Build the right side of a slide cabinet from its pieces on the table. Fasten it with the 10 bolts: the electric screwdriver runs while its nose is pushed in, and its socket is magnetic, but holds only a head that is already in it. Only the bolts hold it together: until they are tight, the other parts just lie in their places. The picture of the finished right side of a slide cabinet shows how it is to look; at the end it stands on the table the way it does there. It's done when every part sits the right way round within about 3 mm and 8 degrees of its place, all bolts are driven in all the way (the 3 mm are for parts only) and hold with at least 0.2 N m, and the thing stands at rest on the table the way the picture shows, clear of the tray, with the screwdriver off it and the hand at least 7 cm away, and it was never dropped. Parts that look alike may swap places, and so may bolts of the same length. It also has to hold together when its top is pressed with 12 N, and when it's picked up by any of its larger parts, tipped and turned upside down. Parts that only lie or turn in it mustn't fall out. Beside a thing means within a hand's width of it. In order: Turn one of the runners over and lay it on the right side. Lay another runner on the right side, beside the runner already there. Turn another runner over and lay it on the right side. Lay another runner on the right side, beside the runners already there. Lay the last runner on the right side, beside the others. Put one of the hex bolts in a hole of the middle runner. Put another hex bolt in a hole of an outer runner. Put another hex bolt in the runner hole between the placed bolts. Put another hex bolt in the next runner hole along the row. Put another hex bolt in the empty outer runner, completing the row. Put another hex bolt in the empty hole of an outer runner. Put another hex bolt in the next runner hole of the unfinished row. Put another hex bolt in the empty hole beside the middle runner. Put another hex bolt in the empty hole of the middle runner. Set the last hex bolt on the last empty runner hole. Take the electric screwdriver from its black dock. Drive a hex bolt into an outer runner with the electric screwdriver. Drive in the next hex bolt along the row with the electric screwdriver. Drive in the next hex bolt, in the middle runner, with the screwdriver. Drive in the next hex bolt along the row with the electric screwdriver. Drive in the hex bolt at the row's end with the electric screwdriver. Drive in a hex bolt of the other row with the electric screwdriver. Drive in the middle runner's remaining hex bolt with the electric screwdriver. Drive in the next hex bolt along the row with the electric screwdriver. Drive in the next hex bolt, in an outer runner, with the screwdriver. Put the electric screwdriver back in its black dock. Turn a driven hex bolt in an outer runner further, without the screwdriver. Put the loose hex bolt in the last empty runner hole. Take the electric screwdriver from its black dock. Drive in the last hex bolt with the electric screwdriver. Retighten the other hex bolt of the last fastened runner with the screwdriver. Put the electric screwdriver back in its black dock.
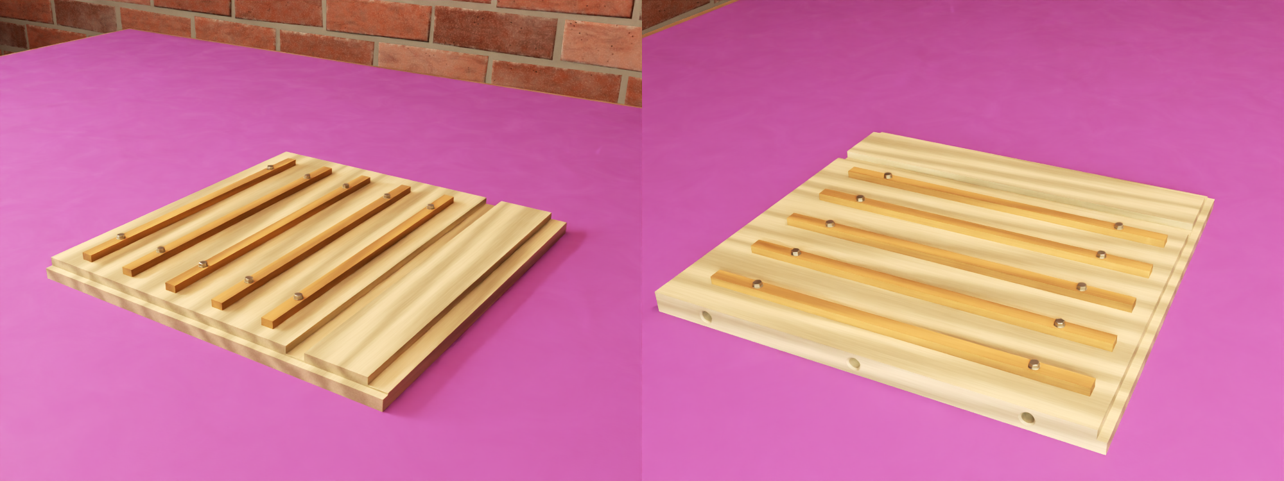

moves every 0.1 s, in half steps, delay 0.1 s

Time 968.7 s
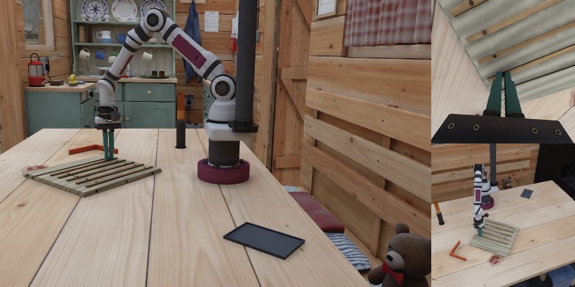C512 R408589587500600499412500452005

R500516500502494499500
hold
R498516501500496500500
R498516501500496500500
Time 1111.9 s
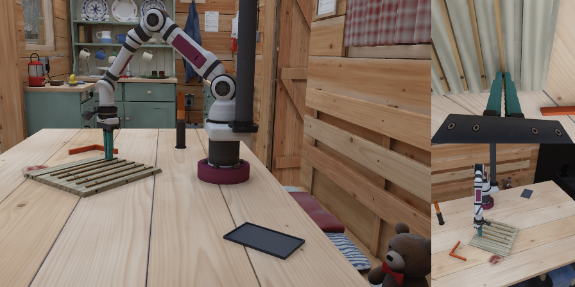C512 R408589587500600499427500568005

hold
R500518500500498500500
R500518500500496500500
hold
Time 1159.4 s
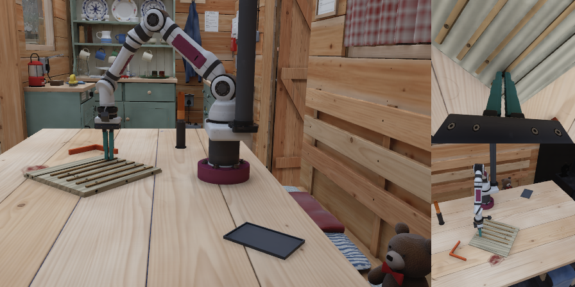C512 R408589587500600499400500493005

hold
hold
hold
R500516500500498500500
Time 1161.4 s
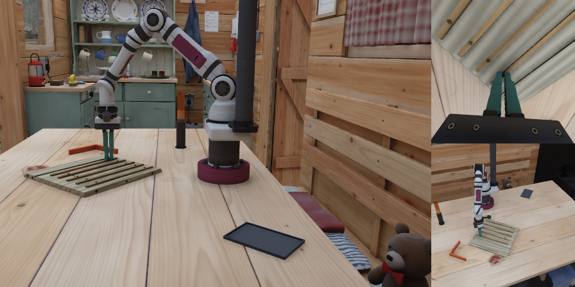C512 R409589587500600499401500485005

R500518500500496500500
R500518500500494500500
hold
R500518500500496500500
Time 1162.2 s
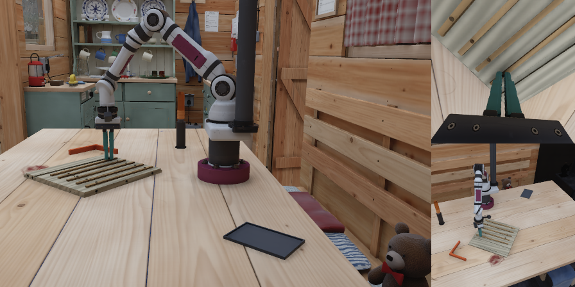C512 R409589587500600499402500481005

R500518500500496500500
R500518500500494500500
hold
R498518501500496500500
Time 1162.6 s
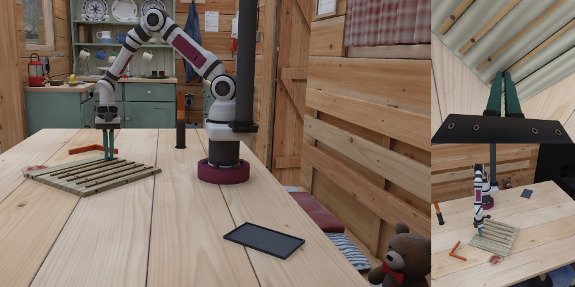C512 R409589587500600499402500479005

R498518501500496500500
R500518500500496500500
R500520500500496500500
R500520500500494500500
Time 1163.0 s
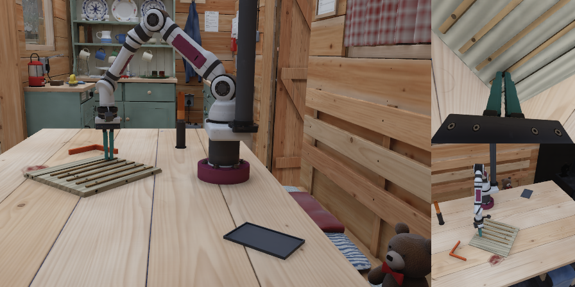C512 R409589587500600499403500477005

hold
R500520500500496500500
R500518500500496500500
R500518500500494500500
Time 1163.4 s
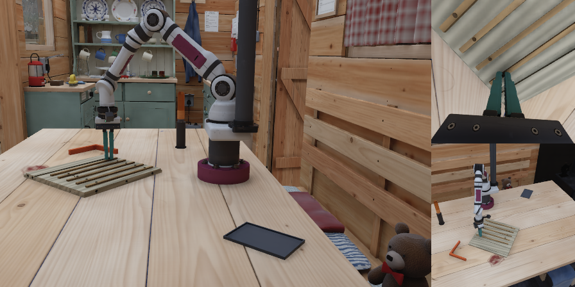C512 R409589587500600499403500475005

hold
R501518502500496500500
R501520502500496500500
R500520500500496500500
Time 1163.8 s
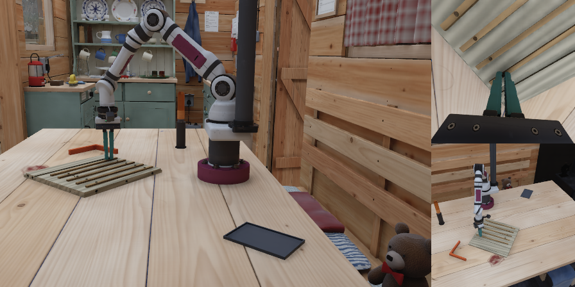C512 R409589587500600499404500472005

R500520500500496500500
R500520500500494500500
hold
R500518500500496500500
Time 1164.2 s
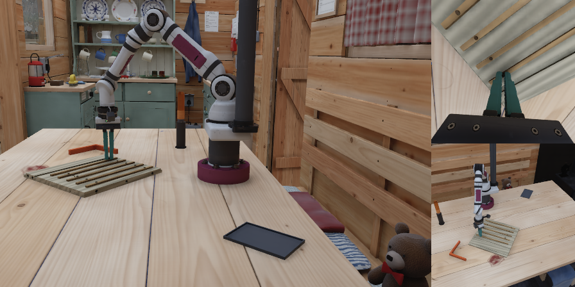C512 R409589587500600499405500470005

R500518500500496500500
R500518500500496500500
R500518500500496500500
R500518500500496500500
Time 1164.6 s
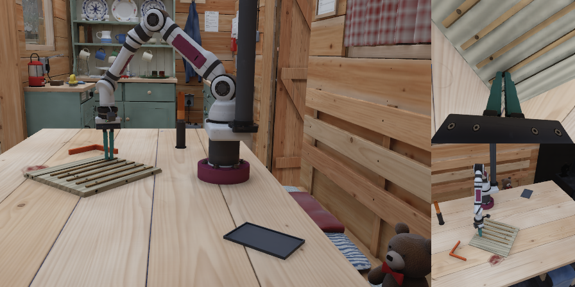C512 R409589587500600499405500468005

R500518500500496500500
R500518500500496500500
R500518500500496500500
R500518500500494500500
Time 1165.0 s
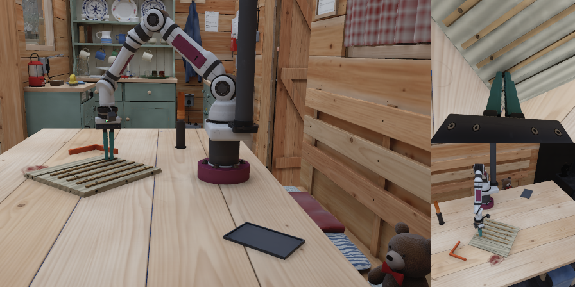C512 R409589587500600499406500466005

hold
R500518500500496500500
R500518500500496500500
R500518500500496500500
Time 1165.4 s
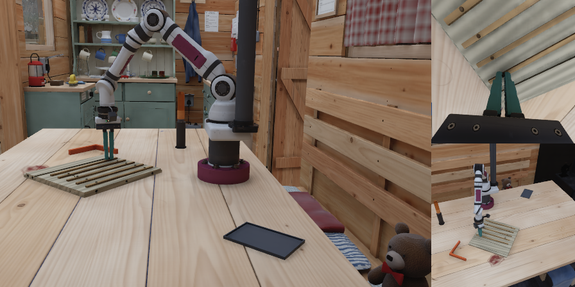C512 R409589587500600499407500464005

R500518500500496500500
R500518500500496500500
R500518500500494500500
hold
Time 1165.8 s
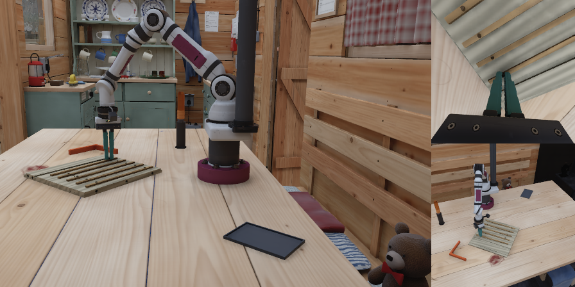C512 R409589587500600499407500462005

R500518500500496500500
R500518500500496500500
hold
R500518500498496501500
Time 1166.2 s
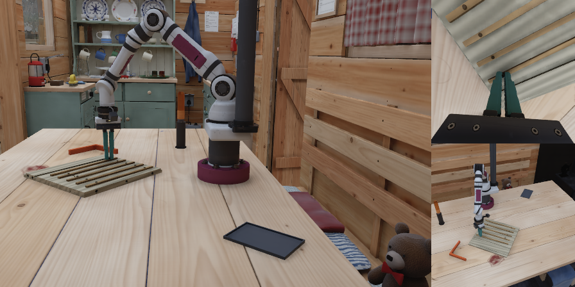C512 R409589587500600500408500460005

R500518500498494501500
hold
R500518500499496498500
R500518500499496498500
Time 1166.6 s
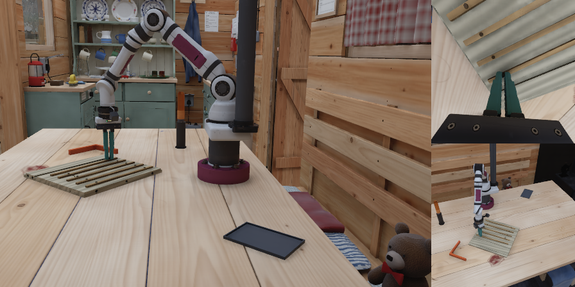C512 R409589587500600499409500458005

R500518500500494500500
hold
R500518500500496500500
R500518500500496500500
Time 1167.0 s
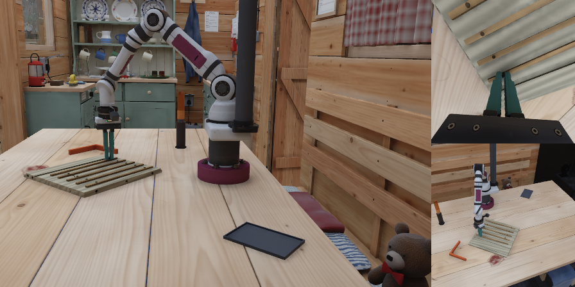C512 R409589587500600499410500456005

R500518500500496500500
R500518500500496500500
R500518500500496500500
hold
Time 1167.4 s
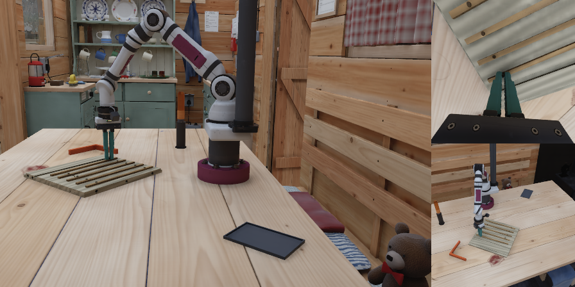C512 R409589587500600499411500454005

hold
hold
hold
hold
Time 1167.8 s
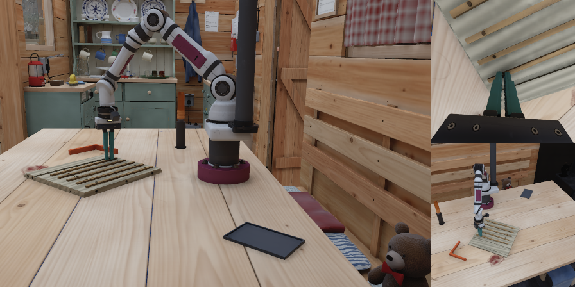C512 R409589587500600499411500454005

hold
hold
hold
hold
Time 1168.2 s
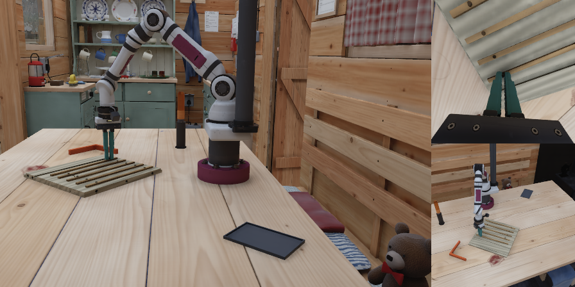C512 R409589587500600499411500454005

hold
hold
hold
hold
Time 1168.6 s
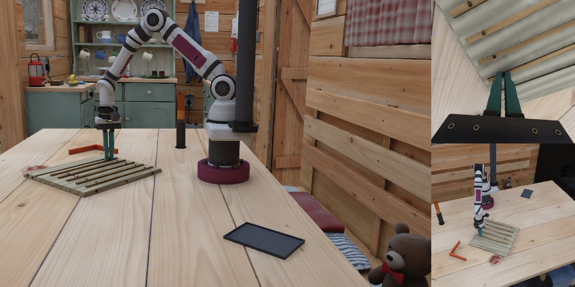C512 R409589587500600499411500454005

hold
hold
hold
hold
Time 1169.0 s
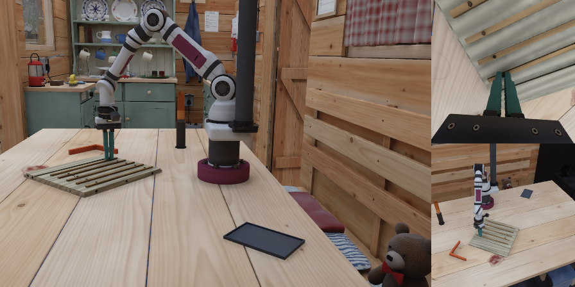C512 R409589587500600499411500454005

hold
hold
hold
hold
